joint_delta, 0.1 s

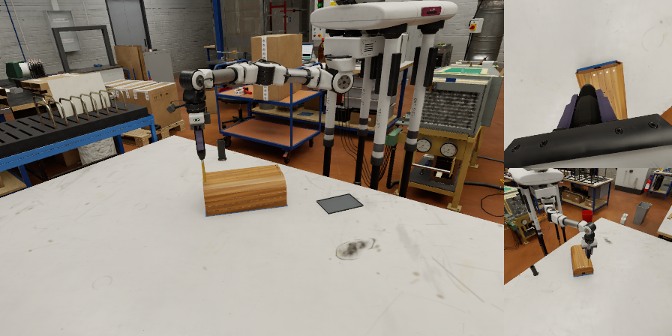R joints 20 101 -95 43 -79 94 46, 930 17 270, 0 -1 -100, -40 -91 1, 31. Torso joints 675. Base. Camera 1323 1011 661, -47 -77 -42, -84 54 -5

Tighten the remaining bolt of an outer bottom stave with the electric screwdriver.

R501498500501500498500469
